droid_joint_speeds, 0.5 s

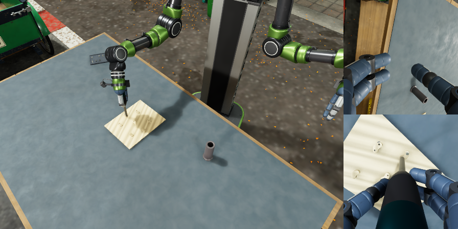R joints 15 14 86 30 -71 133, 601 -303 124, 1 1 -100, -87 -50 -2, 21, tips 0 -20 145, 12 19 146, -12 17 146. L joints 68 1 112 70 -86 114, 400 542 257, 54 -8 -84, 82 -15 55, 26, tips 0 22 146, 12 -21 147, -12 -21 147. Torso joints 699. Base. Camera 1194 251 992, -56 -28 -78, -44 90 0

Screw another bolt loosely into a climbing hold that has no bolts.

[0.20, -0.01, -0.01, 0.36, -0.06, -0.16, 0.95, 0.000, 0.000, 0.000, 0.000, 0.000, 0.000, 0.000, 0.000, 0.000, 0.00, 0.00, 0.00, 0.00, 0.00, 0.00, 0.79, 0.000, 0.000, 0.000, 0.000, 0.000, 0.000, 0.000, 0.000, 0.000, 0.000, 0.000, 0.000, 0.000]
